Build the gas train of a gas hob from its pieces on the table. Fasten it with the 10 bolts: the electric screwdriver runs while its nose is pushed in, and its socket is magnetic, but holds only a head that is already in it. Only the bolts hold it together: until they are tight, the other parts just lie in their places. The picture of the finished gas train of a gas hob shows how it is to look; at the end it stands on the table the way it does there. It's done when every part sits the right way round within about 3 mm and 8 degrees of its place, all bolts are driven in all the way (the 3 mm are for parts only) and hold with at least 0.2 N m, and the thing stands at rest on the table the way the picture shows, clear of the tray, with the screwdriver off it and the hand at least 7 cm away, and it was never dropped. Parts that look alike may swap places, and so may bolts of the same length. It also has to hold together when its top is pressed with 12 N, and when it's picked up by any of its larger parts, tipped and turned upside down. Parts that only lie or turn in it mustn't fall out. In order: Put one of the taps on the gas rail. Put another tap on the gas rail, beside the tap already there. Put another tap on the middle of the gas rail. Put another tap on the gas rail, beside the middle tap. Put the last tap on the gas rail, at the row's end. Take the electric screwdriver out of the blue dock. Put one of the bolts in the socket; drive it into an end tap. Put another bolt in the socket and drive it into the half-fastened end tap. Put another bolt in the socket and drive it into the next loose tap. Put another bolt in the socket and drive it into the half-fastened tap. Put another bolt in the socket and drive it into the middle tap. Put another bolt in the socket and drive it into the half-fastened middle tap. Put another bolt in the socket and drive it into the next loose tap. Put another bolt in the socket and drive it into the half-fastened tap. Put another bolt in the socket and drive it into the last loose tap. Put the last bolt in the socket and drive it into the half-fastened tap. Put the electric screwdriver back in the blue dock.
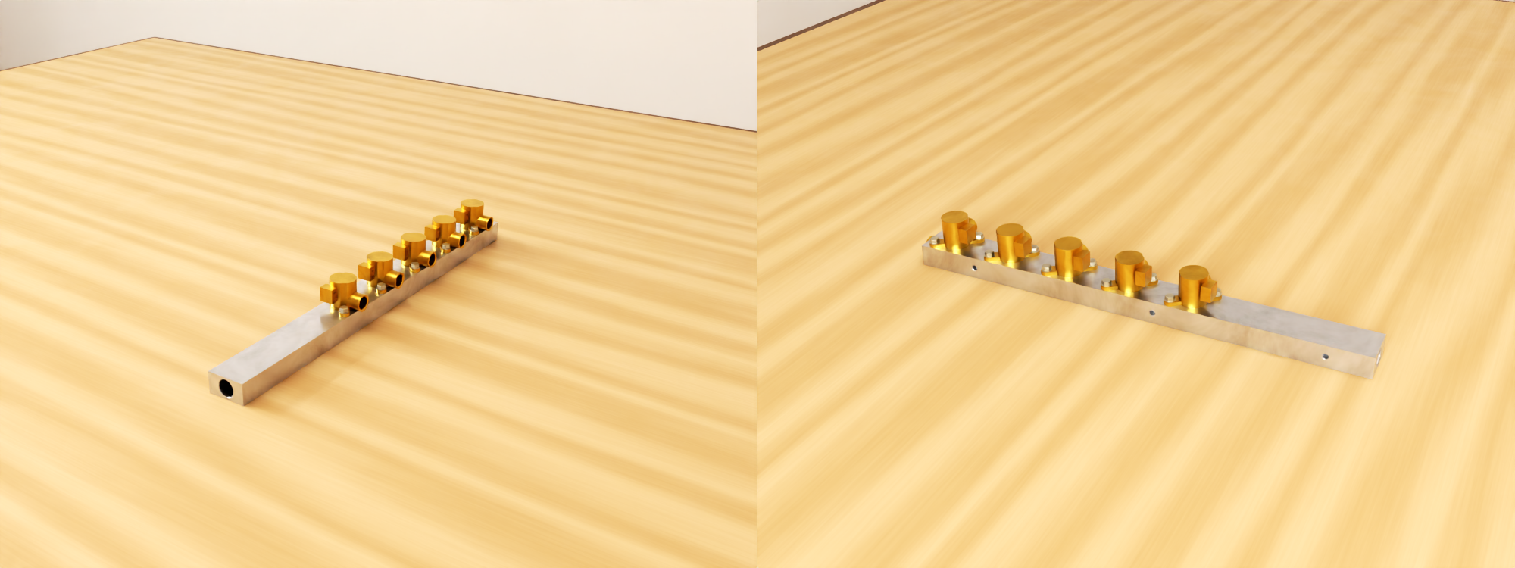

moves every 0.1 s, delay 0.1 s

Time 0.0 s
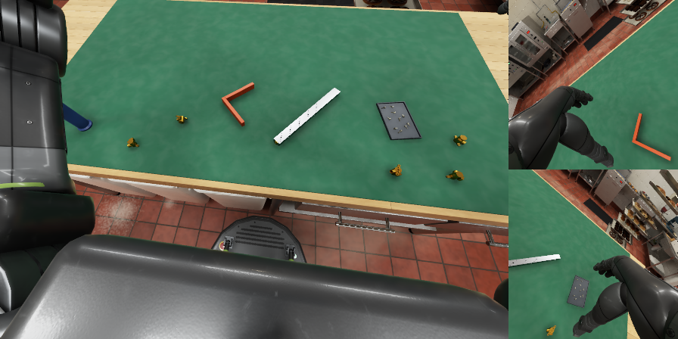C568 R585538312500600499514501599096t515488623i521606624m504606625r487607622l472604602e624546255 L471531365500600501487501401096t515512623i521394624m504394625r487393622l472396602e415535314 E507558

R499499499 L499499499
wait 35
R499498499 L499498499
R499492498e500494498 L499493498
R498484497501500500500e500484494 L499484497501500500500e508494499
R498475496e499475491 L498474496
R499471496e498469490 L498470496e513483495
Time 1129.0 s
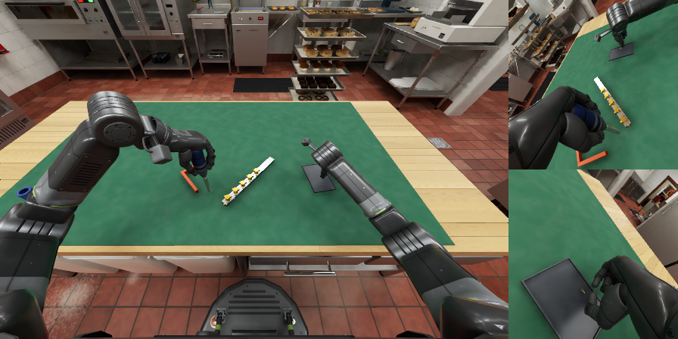C550 R575637358502600501584497555002t517535607i518559608m506543574r490541566l479539560e593602275 L461585324501600501430501429025t514476624i524436626m506436625r490457556l478458551e387581277 E500546

hold
R500499499500499500500 Lm500514494
R500498499500496500500
R500498500499491500500 Lt504468488i496518493
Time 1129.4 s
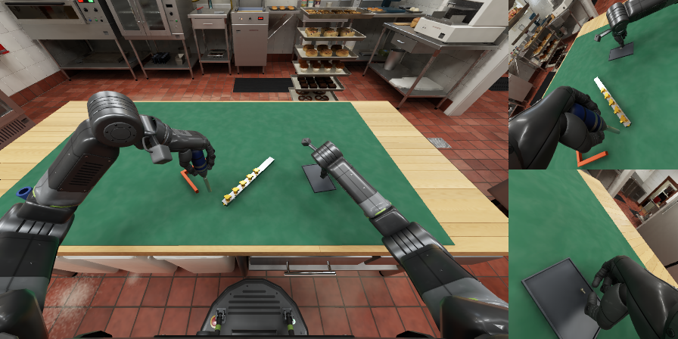C550 R575637358502600501583497555002t517535607i518559608m506543574r490541566l479539560e593602275 L461585324501600501430501429025t514476624i524436626m506436625r490457556l478458551e387581277 E500546

R500499500499485500500e514494494
R500499500499479500500
R500499500499473500500 Lt504466488i498519493m500515494
R500499501499470500500 Lt504466487
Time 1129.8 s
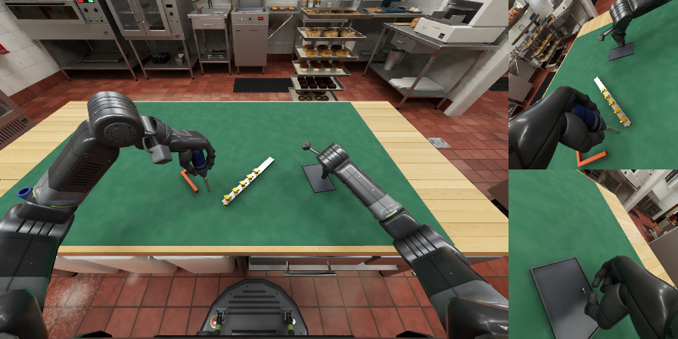C549 R579639363503600500563498577002t517535607i518559608m506543574r490541566l479539560e604602276 L465587327501600501430501428025t514476624i523436626m506435625r490457556l478458551e391583280 E500546

R500500501499468500500
R500499501499467500500 Lt504467488
R500499501499467500500 Lt504468489i496518493m499514494
R500499501500467500500 Lt504469489
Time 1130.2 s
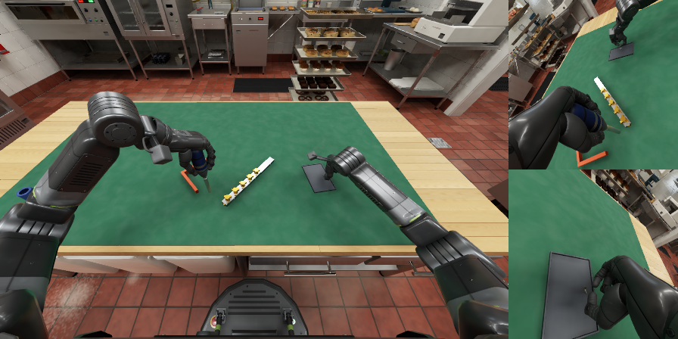C550 R575637359503600499529500596002t517535607i518559608m506543574r490541566l479539560e606597268 L461585324501600501430501429025t514476624i525436625m507435625r490457556l478458551e387581277 E500546

R500499501499467500500
R500498501499468500500 Lt504470490i497517494m499513494
R500498501499467500500 Lt504469489
R499499501499467500500 Lm499514494
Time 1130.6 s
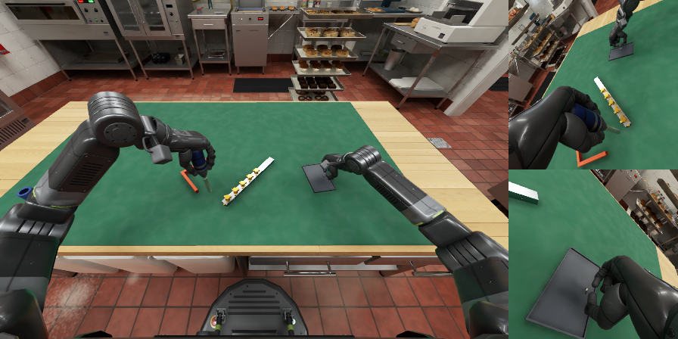C550 R575638360504600499478502598002t517535607i518559608m506543574r490541566l479539560e613590266 L461585324501600501430501429025t514476624i524436626m507435625r490457556l478458551e387581277 E500546

R500498501499467500500
R499499501499467500500 Li497518493
R500498502499467500500
R498499501499467500500
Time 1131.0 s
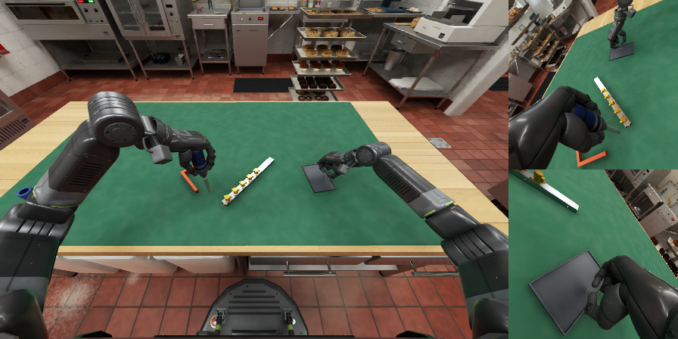C550 R575638361505600500438503578002t517535607i518559608m506543574r490541566l479539560e613587270 L461585324501600501430501429025t514476624i524436625m507435625r490457556l478458551e387581277 E500546

R498498501499467499500
R499499501499467499500
R499498501499467499500
R499499500499466500500
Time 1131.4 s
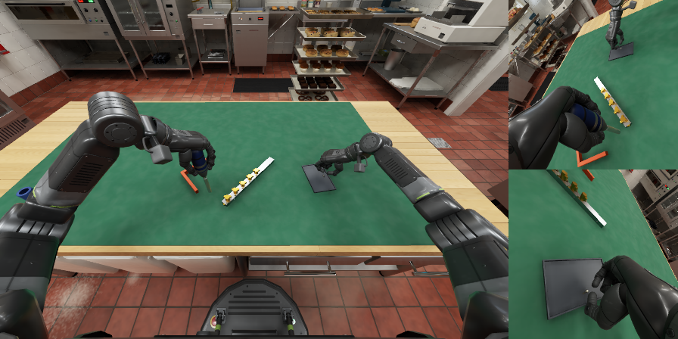C550 R575638361506600500409505542002t517535607i518559608m506543574r490541566l479539560e606585278 L461585324501600501430501429025t514476624i525436625m507435625r490457556l478458551e387581277 E500546

R499499500499467500500
R499499500498469499500 Lt505469489
R499499501499473499500
R499498501499477499500
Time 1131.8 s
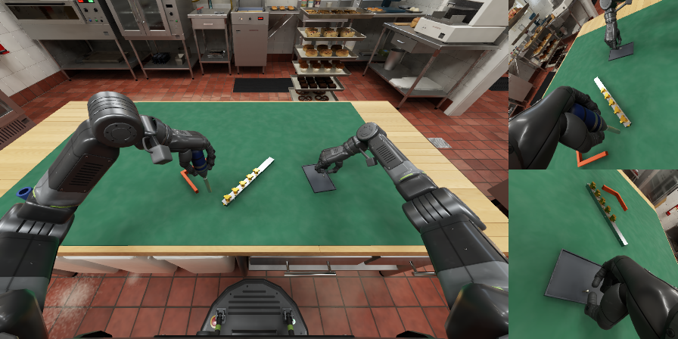C550 R574638362506600501400506500002t517535607i518559608m506543574r490541566l479539560e596581289 L461585324501600501430501429025t515476624i525436625m507435625r490457556l478458551e387581276 E500546

R500499500499483499500
R500498499500489499500
hold
R500499499
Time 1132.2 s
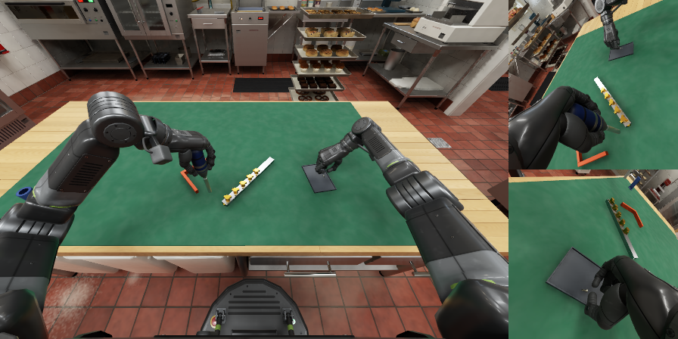C549 R578640366506600501402506482002t517535607i518559608m506543574r490541566l479539560e594579298 L465587327501600501430501428025t515476624i525436625m507435625r490457556l478458551e391583279 E500546

R500499499500500500500
hold
hold
hold
hold
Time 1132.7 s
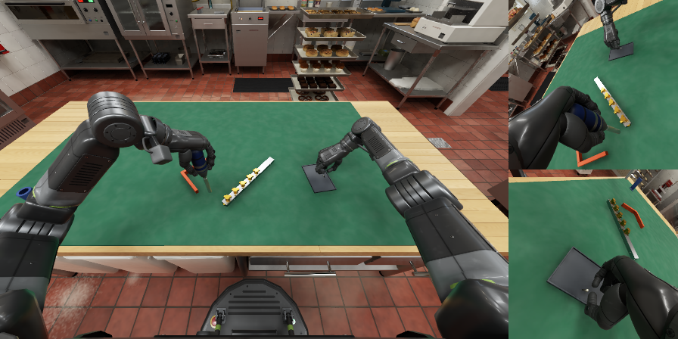C550 R574638362506600501402506483002t517535607i518559608m506543574r490541566l479539560e590577295 L461585324501600501430501429025t515476624i525436625m507435625r490457556l478458551e387581276 E500546

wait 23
R499500499
R499502498
R499504497
R499505496
R499505497
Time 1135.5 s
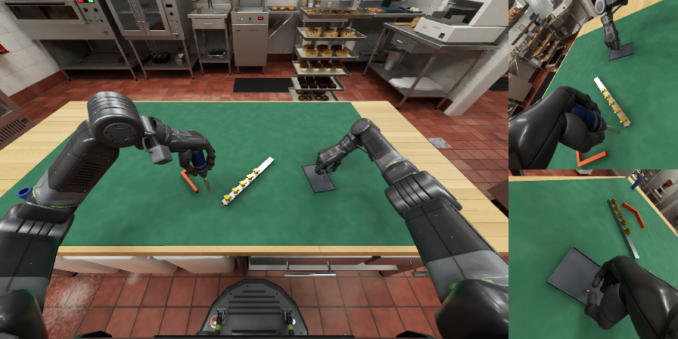C550 R574639362506600501402506483002t517535607i518559608m506543574r490541566l479539560e590578294 L461585324501600501430501429025t515476624i525436625m507435625r490457556l478458551e387581276 E500546

R499505497
R499504497
R500504497
R500504498
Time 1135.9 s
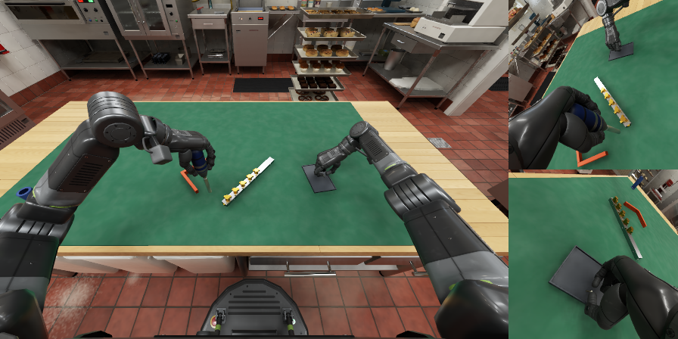C550 R574642361506600501402506483002t517535607i518559608m506543574r490541566l479539560e590580294 L461585324501600501430501429025t515476624i525436625m507435625r490457556l478458551e387581276 E500546

R500504499
R500504500
R500504500
R500499499
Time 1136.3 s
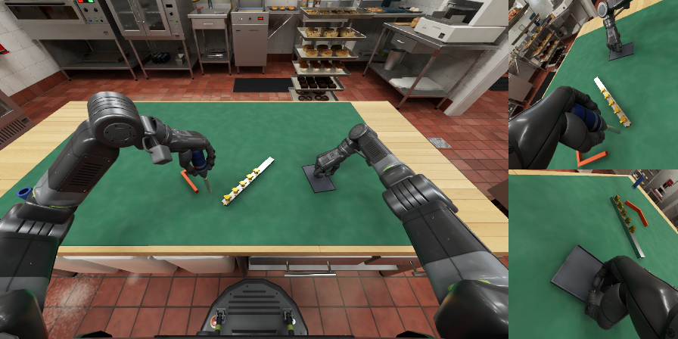C550 R574643361506600501402506483002t517535607i518559608m506543574r490541566l479539560e589580294 L461585324501600501430501429025t515476624i525436625m507435625r490457556l478458551e387581276 E500546

Ri499501501
hold
hold
Ri500501500
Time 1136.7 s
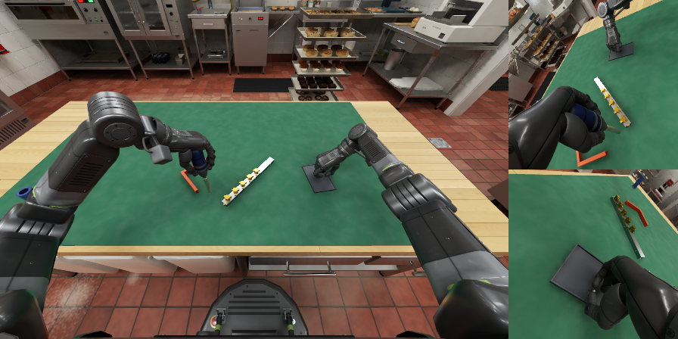C550 R574643361506600501402506483002t517535607i518559608m506543574r490541566l479539560e589580294 L461585324501600501430501429025t515476624i525436625m507435625r490457556l478458551e387581276 E500546

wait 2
R500500499
R500502499
Ri499501501
Rt501501500i500499501
Rt501502499i500499500
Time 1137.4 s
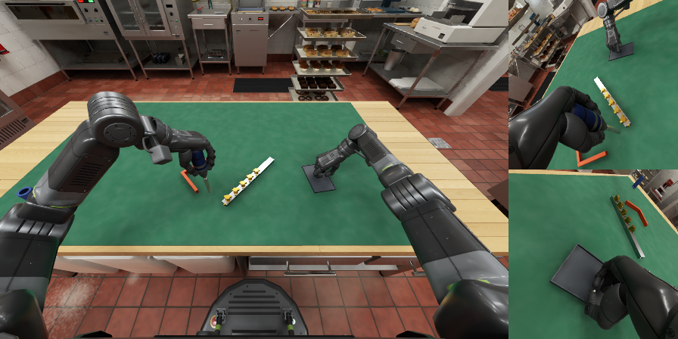C549 R578646365506600501402506482001t517535606i518559607m506543574r490541566l479539560e593582299 L465587327501600501430501428025t515476624i525436625m507435625r490457556l478458551e391583280 E500546

Rt501504498i501497499m500500497r500500498l500500498
Rt501506497i501495498r500500497l501500497
Rt500503498i500497499m500500497
Rt500503499i500497499m500500497r500500497l501501497
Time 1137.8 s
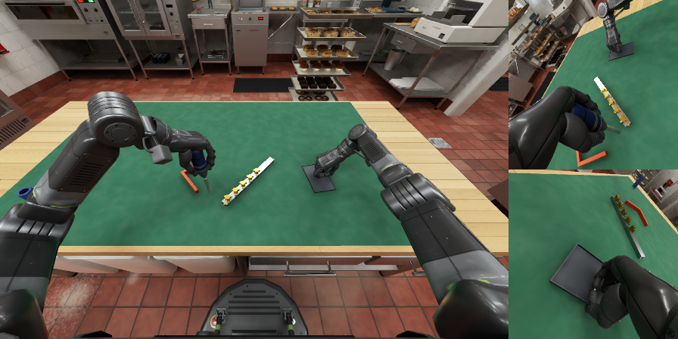C549 R578646365506600501402506482000t518538605i519556606m506543572r490541564l479539558e593582299 L465587328501600501430501428025t515476624i525436625m507435625r490457556l478458551e391583280 E500546

R500501498m500500497r500500497
Rt500503499m500500497l500500498
Rt500504498i500497499m500500497r500500497l500500498
Rm500500497l500500498
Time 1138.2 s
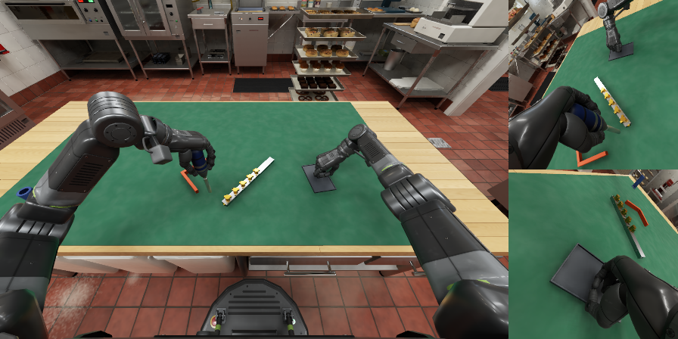C549 R578646365506600501402506482000t518539605i519556606m506543569r491541561l479540555e593582299 L465587327501600501430501428025t515476624i525436625m507435625r490457556l478458551e391583280 E500546

R501502498m500500497r499500497l500501498 Lt505468489
Rm500500497l500501498
Rm500501498r500501498
Rm500501498l500501499
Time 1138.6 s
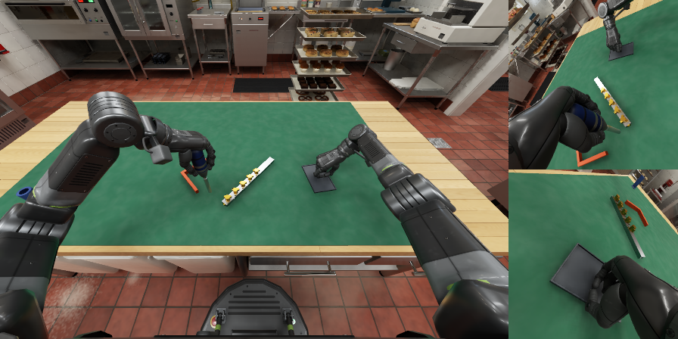C549 R578646365506600501402506483000t518539605i519556606m506544564r490540558l479541552e593582299 L465587327501600501430501428025t516476624i525436625m507436625r490457556l478458551e391583280 E500546

Rm500501499l500501499 Lt504469489
Rr499501499
hold
Rr499501499 Lt504468489
Rr500501499
Re488512500
Ri500497500
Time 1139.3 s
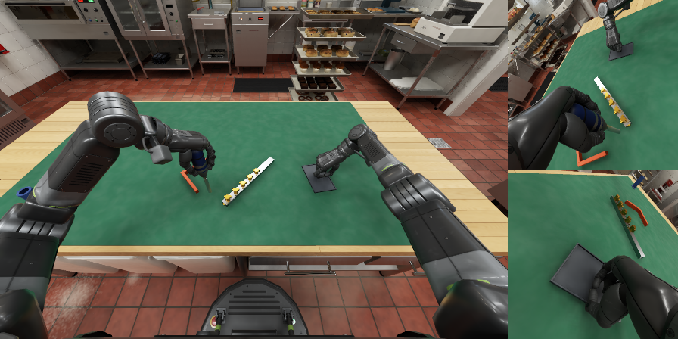C549 R578646365506600501402506482000t518539605i519556606m506545563r490542556l478542551e593582299 L465587327501600501430501428025t516476624i525436625m507436625r490457556l478458551e391583280 E500546

R500501498t500501500i500499500 Lt504469489
Rt500499500i500501500
R500500498
R500499498 Lt504468489
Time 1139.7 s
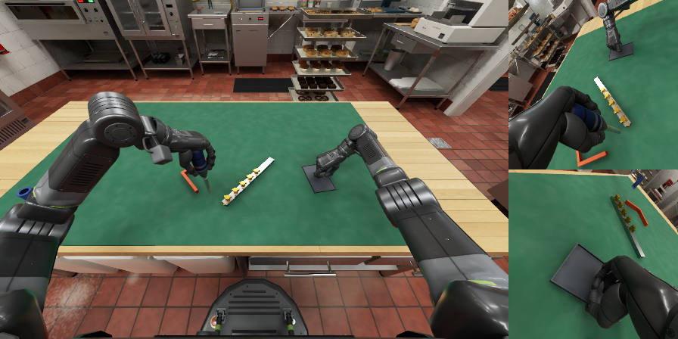C549 R578646365506600501402506483000t518538605i519556605m506545563r490543556l478542551e590585299 L465587327501600501430501428025t516476624i525436625m507436625r490457556l478458551e391583280 E500546

R500495498
R500491499
R499487499t500499501i500501501m500499503r500498502l500499502
R499486499t500498501m500499507r500499503l500499503
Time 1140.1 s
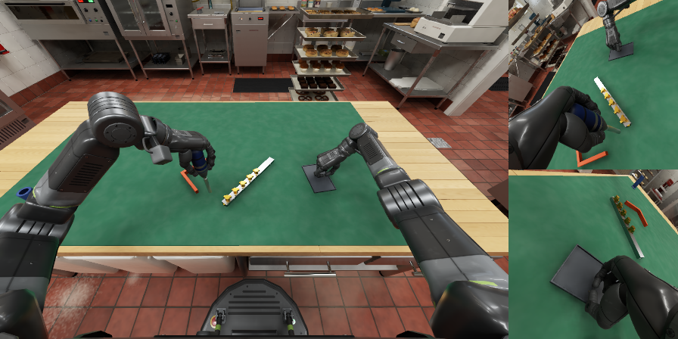C550 R574642361506600501402506483000t518538605i519557606m506545563r490543556l478542551e586583294 L461585324501600501430501429025t516476624i525436625m507436625r490457556l478458551e387581276 E500546

R500489498i500502502m500498507r500498507l501497504 Lt504469489
Rt499498501m500500506r500499506l501499505
Ri499501501m500500505
Rr500500502l500500503 Lt504468489
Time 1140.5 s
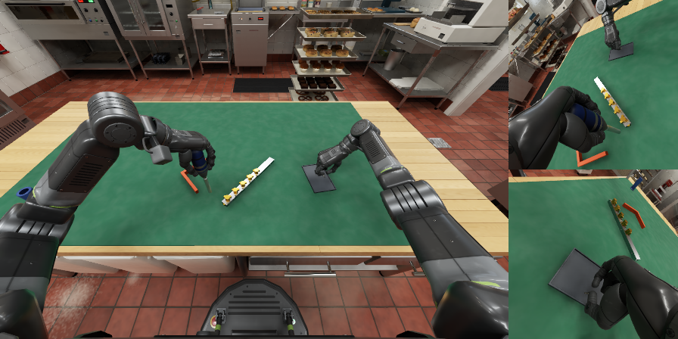C550 R574639361506600501402506483000t517535606i519559608m506543572r490540563l479540557e588583293 L461585324501600501430501429025t516476624i525436625m507436625r490457556l478458551e387581276 E500546

Rt500499500r500500502
Rr500500502l500500502
Rr500500502
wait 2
Lt503469489
hold
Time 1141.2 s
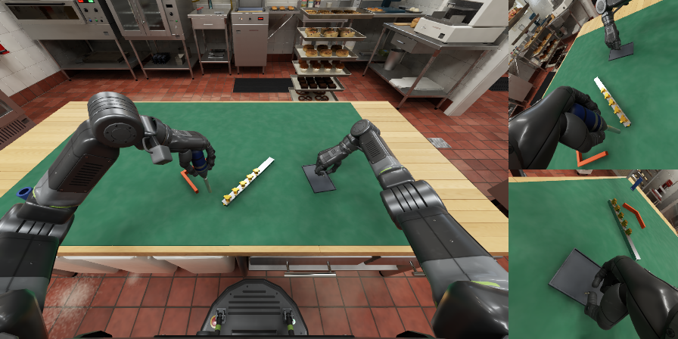C550 R574639361506600501402506483001t517535606i518559608m506543574r490540566l479540559e588583293 L461585324501600501430501429025t516476624i525436625m507436625r490457556l478458551e387581276 E500546

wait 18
Lt504468489
hold
hold
Lt504469489i496517494
hold
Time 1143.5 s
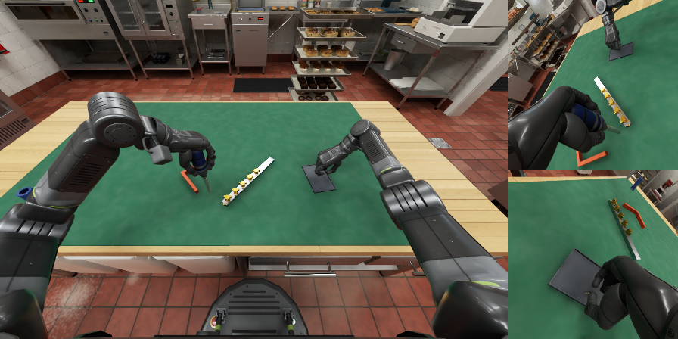C550 R574639361506600501402506483001t517535606i518559608m506543574r490540566l479540559e588583293 L461585324501600501430501429025t515476624i524436626m507436625r490457556l478458551e387581276 E500546

hold
Lt504468488m499514493
Lt504467488i498518493
Lm500515493
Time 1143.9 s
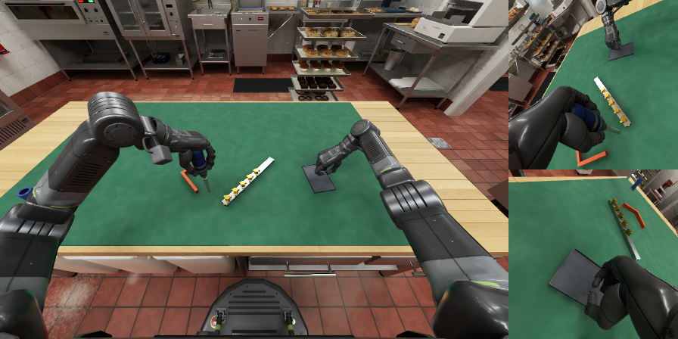C550 R574639361506600501402506483001t517535606i518559608m506543574r490540566l479540559e588583293 L461585324501600501430501429025t516476624i523436626m506436625r490457556l478458551e387581276 E500546

Lt504466487i498519493m500515493
Li497519493
R499499500500501500500
R499498501500504501500
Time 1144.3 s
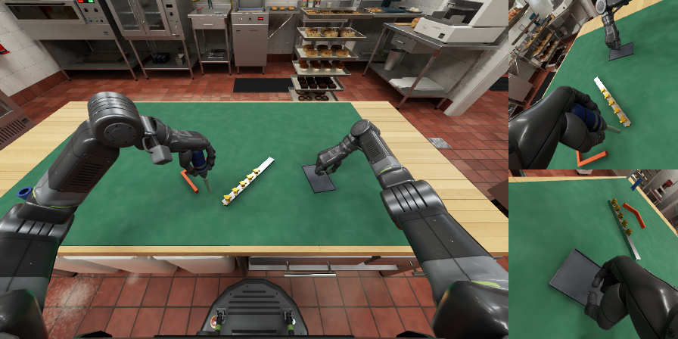C550 R574639361506600501402506483001t517535606i518559608m506543574r490540566l479540559e588583293 L461585324501600501430501429025t516476624i524436626m507436625r490457556l478458551e387581276 E500546

R497498503500509502500
R497497504500513502500 Lt503467488m499514494
R495496506501518503500
R493495508501522504500
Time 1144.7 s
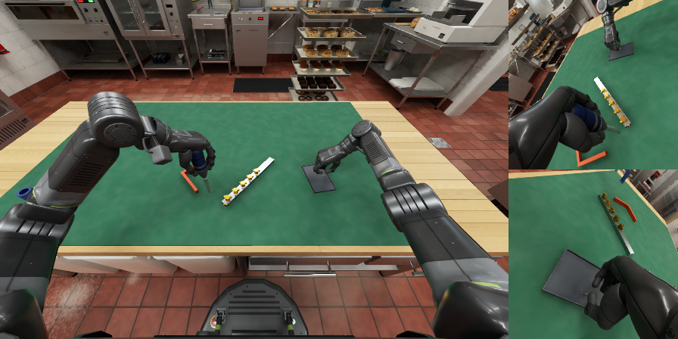C550 R573639363504600500400504497001t517535606i518559608m506543574r490540566l479540559e589584292 L461585324501600501430501429025t515476624i524436626m507436625r490457556l478458551e387581276 E500546

R492495508501522504500 Li497518494
R494496508500520503500
R496497506500516502500 Li497518493
R496498503501512502500
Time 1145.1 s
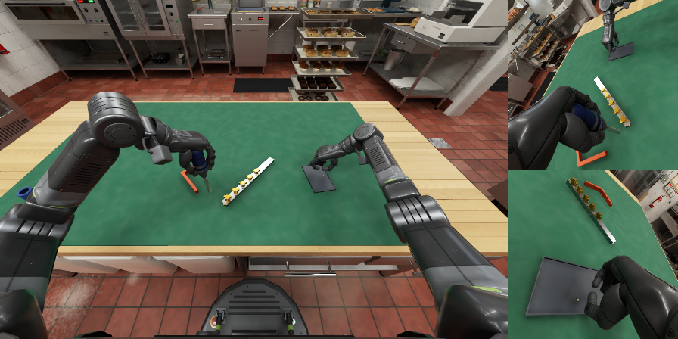C550 R569637366499600500404499528001t517535606i518559608m506543574r490540566l479540559e591590287 L461585324501600501430501429025t515476624i524436626m506436625r490457556l478458551e387581276 E500546

R497498501501507501500 Lt503468489
R499499500500503501500 Li497517494
hold
hold
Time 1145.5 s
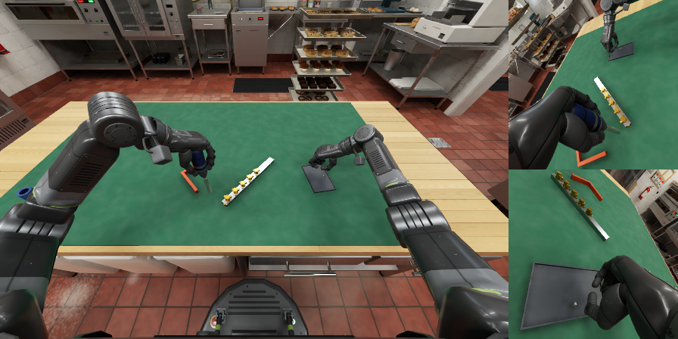C550 R569637367498600501406498534001t517535606i518559608m506543574r490540566l479540559e592591285 L461585324501600501430501429025t515476624i524436626m506436625r490457556l478458551e387581276 E500546

hold
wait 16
Lt502468489
hold
hold
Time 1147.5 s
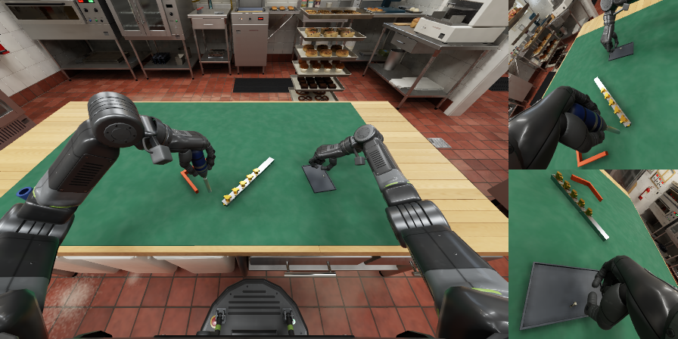C550 R569637367498600501406498534001t517535606i518559608m506543574r490540566l479540559e592591285 L461585324501600501430501429025t515476624i524436626m506436625r490457556l478458551e387581276 E500546

hold
hold
hold
hold
Lt503468489
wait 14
Lt504468489
R500498498500498500500i500501500
R501498497500495499500
R504499496500489498500t500499500
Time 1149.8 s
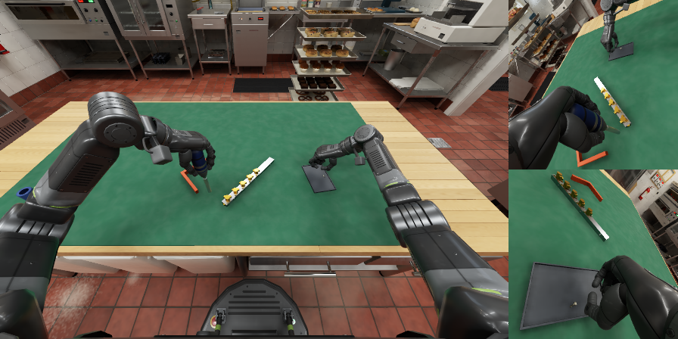C550 R569637367498600500406498533002t517535606i518559608m506543574r490540566l479540559e592591286 L461585324501600501430501429025t515476624i524436626m506436625r490457556l478458551e387581276 E500546

R507500494500482497500
R509500492500477496500
R510500491500475496500
R509500492500478496500
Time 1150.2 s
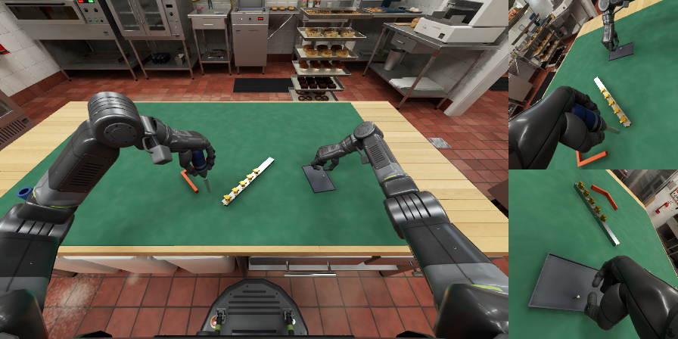C550 R572638365502600501400502507003t517534606i518560608m506543574r490540566l479540559e589585291 L461585324501600501430501429025t515476624i524436626m506436625r490457556l478458551e387581276 E500546

R507499494500484497500
R504499496500491498500
hold
R500498498500499500500
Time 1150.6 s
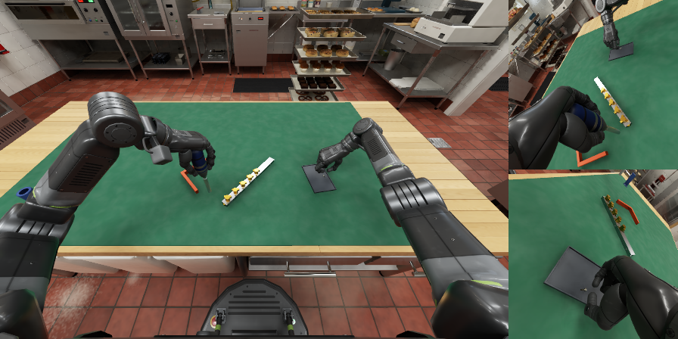C550 R575638363505600501401506487003t517534606i518560608m506543574r490540566l479540559e587581294 L461585324501600501430501429025t515476624i524436626m506436625r490457556l478458551e387581276 E500546

hold
hold
R500499499
hold
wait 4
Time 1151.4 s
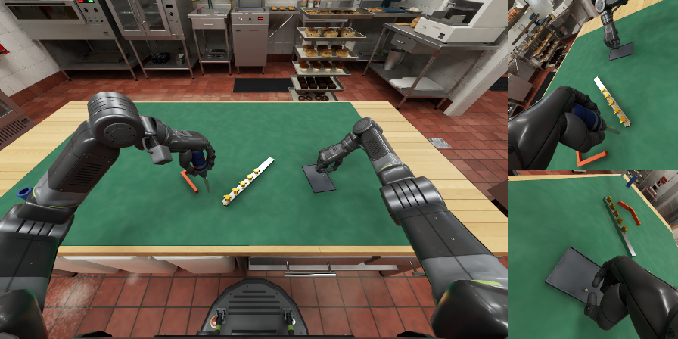C550 R575638363505600501401505487003t517534606i518560608m506543574r490540566l479540559e587581294 L461585324501600501430501429025t515476624i524436626m506436625r490457556l478458551e387581276 E500546

hold
Lt503468489
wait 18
R499500498
R499503497
R499504497
R500505497
R499505497
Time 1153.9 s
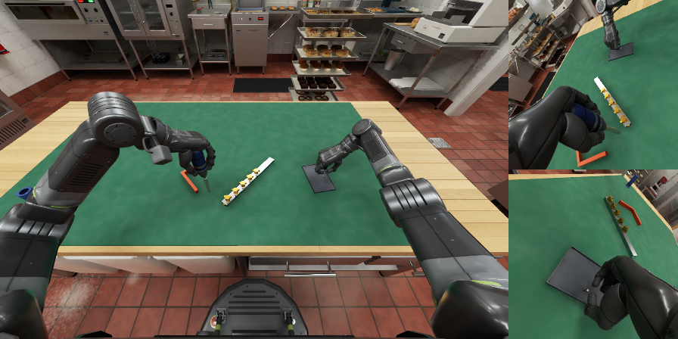C550 R574639362505600501401505487003t517534606i518560608m506543574r490540566l479540559e587582294 L461585324501600501430501429025t515476624i524436626m506436625r490457556l478458551e387581276 E500546

R499505496
R499504497 Li498516494
R500504497
R500504498
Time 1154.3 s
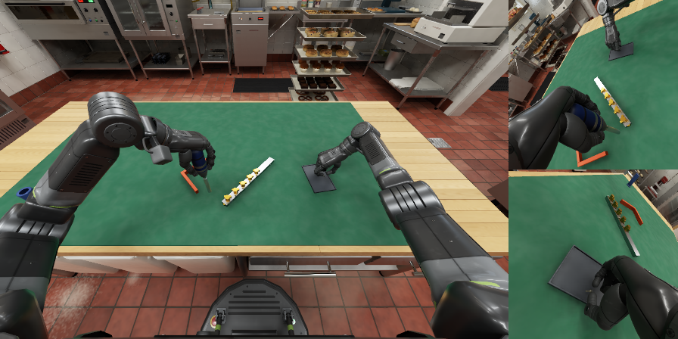C550 R574641362505600501401505487003t517534606i518560608m506543574r490540566l479540559e587584293 L461585324501600501430501429025t515476624i524436626m506436625r490457556l478458551e387581276 E500546

R500504499
R500504499
R499505499
R499505499
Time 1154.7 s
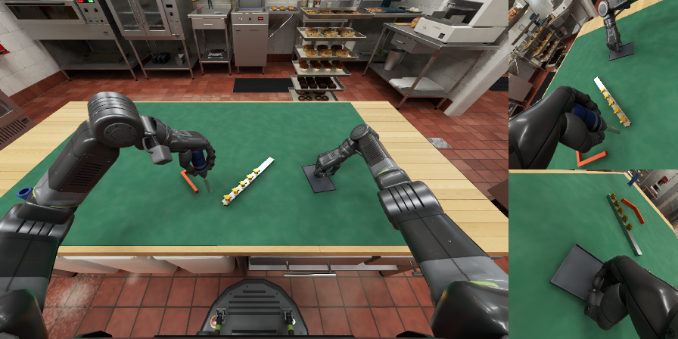C550 R574644361505600501401505487002t517534606i518560608m506543574r490540566l479540559e586584293 L461585324501600501430501429025t515476624i524436625m506436625r490457556l478458551e387581276 E500546

R500498499
hold
R501498499i499501501
hold
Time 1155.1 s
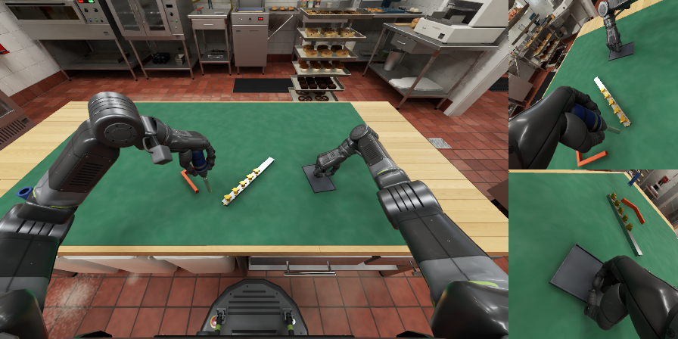C549 R578646366505600501401505486003t517534606i518560608m506543574r490540566l479540559e591586298 L465587328501600501430501428025t515476624i524436625m506436625r490457556l478458551e391583280 E500546

hold
hold
R500499499
R500501499
R500503499
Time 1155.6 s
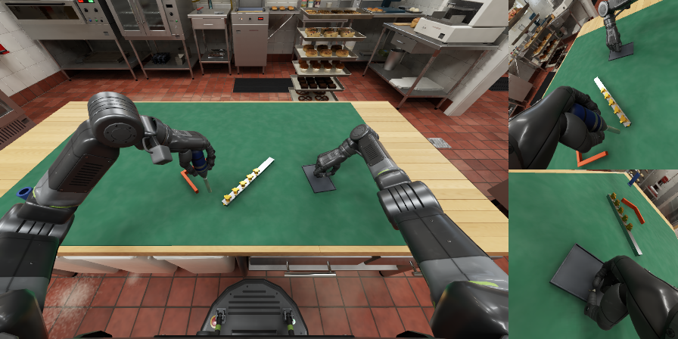C550 R574644361505600501401505487003t517534606i518560608m506543574r490540566l479540559e587584293 L461585324501600501430501429025t515476624i524436625m506436625r490457556l478458551e387581276 E500546

hold
hold
Rt500502499i500498499r500500499
Rt501505498i501495498m500500497r500500497l500500498
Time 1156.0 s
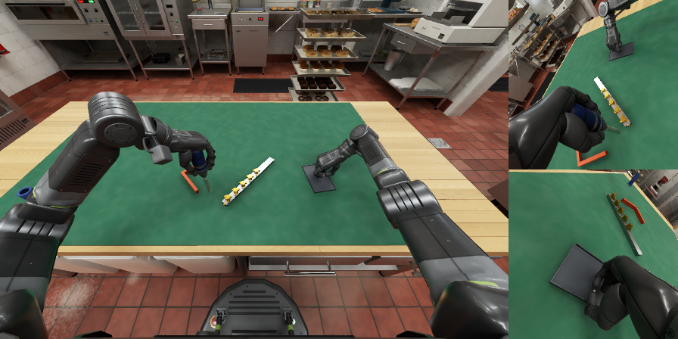C549 R578646366505600501401505486002t517534605i518559607m506543574r490540566l479540559e590586298 L465587328501600501430501428025t515476624i524436625m506436625r490457556l478458551e391583280 E500546

Rt501506498i501494498l501500497
Rm500500497r500500497
Rm500500497r500500497l501501498
Rt500503499m500500497l500500498
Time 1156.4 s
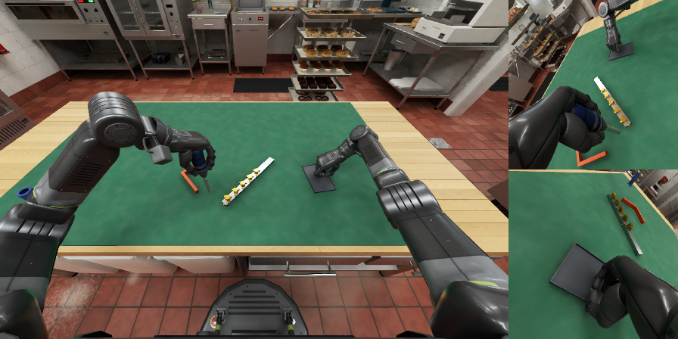C549 R578646366505600501401505486000t518538604i519556606m507543570r490540562l479540556e590586298 L465587327501600501430501428025t515476624i524436625m506436625r490457556l478458551e391583280 E500546

R501501498t500503499i500497499m500500497r500500497l500500498
Rt500504499m500500497l500500498
R501502498i500496499m500500497r500501497l500501498
Rm500500497l500501498
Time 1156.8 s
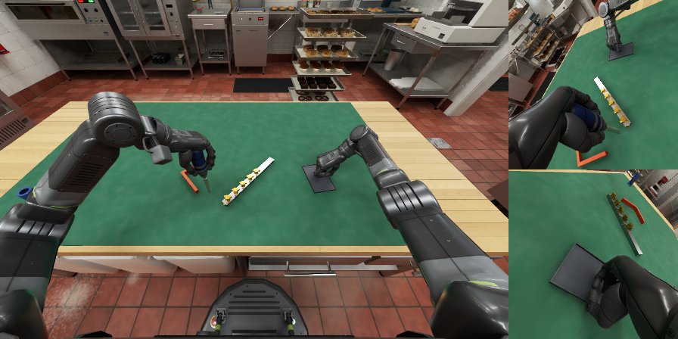C549 R578646366505600501401505486000t518539605i519556606m507543567r490540560l479540554e590586298 L465587327501600501430501428025t515476624i524436625m506436625r490457556l478458551e391583280 E500546

Ri501496499r500501498l500501498 Lt504468488
Rm500501498r500501498l500501498
Rt500504498 Li497516494
Rm500501499r500501499 Lt504467488i497517494
